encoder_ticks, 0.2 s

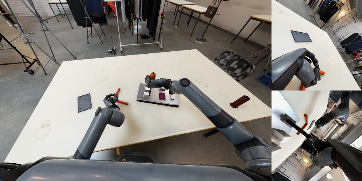R joints 17 48 -25 113 115 -31 -151, 594 -55 184, 87 50 -4, -50 87 -3, 0, tips 38 58 105, 24 37 70, 6 36 69, -13 33 63. L joints -18 14 -23 133 140 66 -32, 501 165 95, 94 -23 -27, -12 -92 37, 0, tips 18 -39 107, 24 -50 109, 6 -45 66, -13 -42 58. Torso joints 611. Base. Camera 127 3 601, 64 2 -77, 4 -100 0
2246,2596,1766,3338,3360,1697,335,0,38,58,105,24,37,70,6,36,69,-13,33,63,1841,2206,1787,3560,3639,2793,1678,0,18,-39,107,24,-50,109,6,-45,66,-13,-42,58,611,0,0,2048

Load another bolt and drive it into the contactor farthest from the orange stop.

2248,2600,1763,3340,3358,1700,343,0,37,60,104,23,46,57,8,45,58,-12,44,54,1842,2222,1779,3523,3690,2649,1780,0,19,-43,105,24,-48,108,6,-45,66,-13,-41,59,612,0,0,2048
